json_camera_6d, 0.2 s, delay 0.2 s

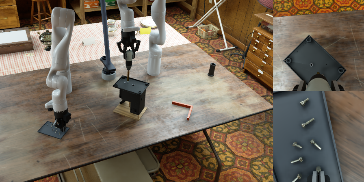R -410 204 1708, -5 81 58, 55 -46 69, 2. L -40 -199 1697, 4 94 34, -94 15 -29, 36. Camera 1211, 5 -81 -58
{"right": {"position": [-0.410, 0.204, 1.708], "rotation": [-0.831, -0.356, 0.428, 0.554, -0.464, 0.691], "gripper": 0.002}, "left": {"position": [-0.040, -0.199, 1.697], "rotation": [0.328, 0.304, -0.894, -0.944, 0.150, -0.295], "gripper": 0.036}}

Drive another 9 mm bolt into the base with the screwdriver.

{"right": {"position": [-0.410, 0.204, 1.708], "rotation": [-0.831, -0.356, 0.428, 0.554, -0.464, 0.691], "gripper": 0.000}, "left": {"position": [-0.040, -0.194, 1.701], "rotation": [0.328, 0.304, -0.895, -0.944, 0.150, -0.295], "gripper": 0.000}}
